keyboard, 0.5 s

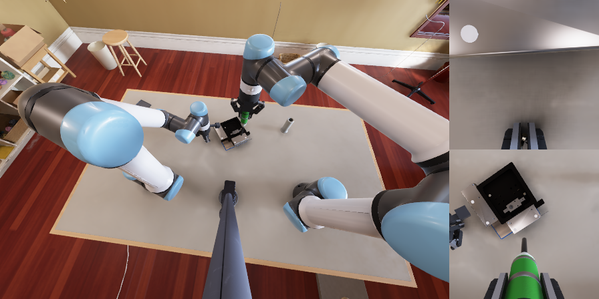R 90 521 410, 0 100 2, 99 0 -12, 31. L -115 817 453, 1 100 0, 39 0 -92, 6. Camera 842, 0 91 42, 100 0 0

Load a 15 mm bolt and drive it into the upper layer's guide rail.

R> x31 L> a3 r1 s1 z22
